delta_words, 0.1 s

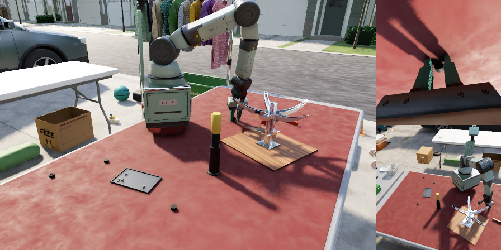R 255 531 1329, -2 96 29, -100 1 -9, 25. Camera 548, 0 40 92, 100 -1 0

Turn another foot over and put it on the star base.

R up 1 tipnear 2
